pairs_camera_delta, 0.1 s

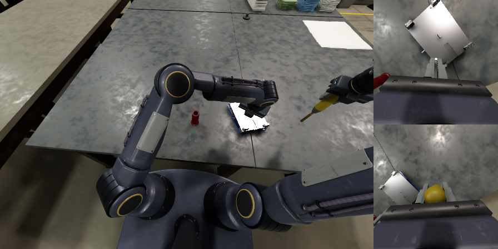R 567 -102 548, 21 15 97, 87 43 -25, 34. L 299 -55 675, 17 22 96, 84 48 -26, 6. Base. Camera 691, 0 -51 -86

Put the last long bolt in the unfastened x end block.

R: position x=+0 y=+0 z=-1 grip=-34 | L: position x=+50 y=+12 z=-1 rotation rx=+4.9 ry=+7.3 rz=+5.0 grip=-6 | base forward=+0 left=+0 turn_left=+0.0
